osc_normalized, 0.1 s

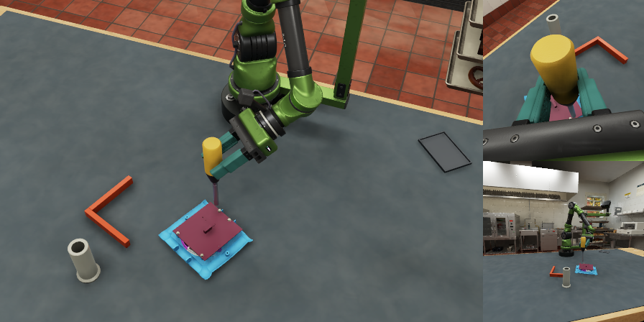R 355 39 179, 62 -63 -47, -71 -70 0, 37. Camera 990 333 993, -61 -23 -76, -35 94 0

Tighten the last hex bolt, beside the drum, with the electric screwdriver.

[0.007, 0.014, -0.007, 0.000, 0.000, 0.000, 0.42]
